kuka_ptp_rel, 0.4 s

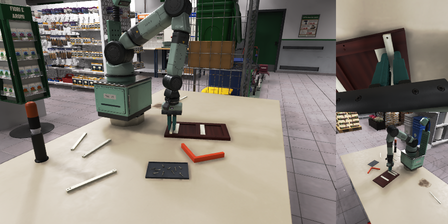R joints -6 51 -12 136 -55 -11 -54, 305 -60 35, 0 0 -100, -96 -29 0, 11. Camera 700 -980 450, -39 86 -32, 91 41 0

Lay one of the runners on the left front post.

PTP_REL {A1 -0.73, A2 0.86, A3 -0.22, A4 -0.37, A5 0.34, A6 -0.70, A7 -0.48}
GRIP(0.3)
